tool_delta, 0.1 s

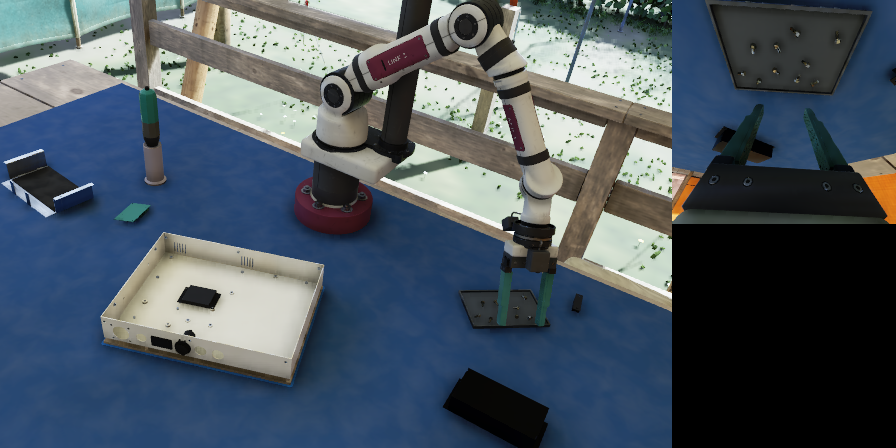R 397 729 770, 3 93 -38, 100 0 8, 60. Camera 768, 6 58 81, 100 -9 0

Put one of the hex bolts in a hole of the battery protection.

R496499482502500493500
